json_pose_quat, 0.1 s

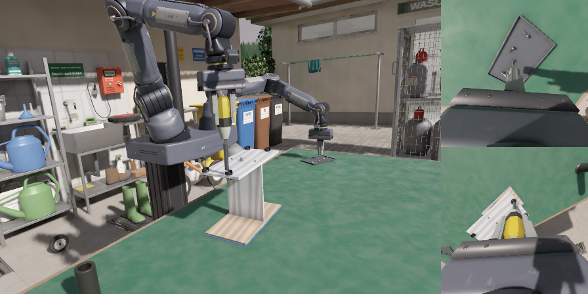R 489 -337 341, -1 0 -100, -49 -87 0, 33. L 442 520 39, 0 0 -100, -100 -3 0, 0. Base. Camera 929 -908 436, -61 76 -23, 79 61 -7
{"right": {"position": [0.489, -0.337, 0.341], "rotation": [0.001, 0.967, -0.255, -0.002], "gripper": 0.033}, "left": {"position": [0.442, 0.520, 0.039], "rotation": [0.001, 0.719, -0.695, 0.000], "gripper": 0.000}, "base": [0.000, 0.000, 0.000]}

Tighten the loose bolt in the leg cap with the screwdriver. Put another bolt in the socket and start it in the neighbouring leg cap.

{"right": {"position": [0.488, -0.339, 0.342], "gripper": 0.000}}
